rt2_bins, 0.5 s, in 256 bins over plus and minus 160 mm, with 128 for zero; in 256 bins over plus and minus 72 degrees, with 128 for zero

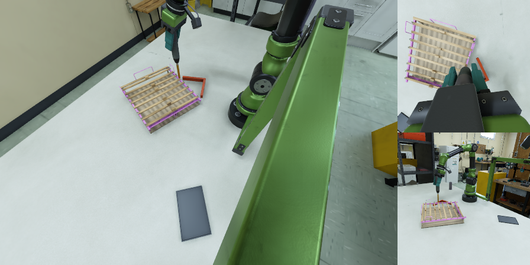R 392 -8 223, 32 2 -95, 6 -100 0, 35. Camera 12 444 528, 23 -41 -88, -87 -49 0

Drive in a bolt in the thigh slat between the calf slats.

0 128 127 124 128 128 128 255
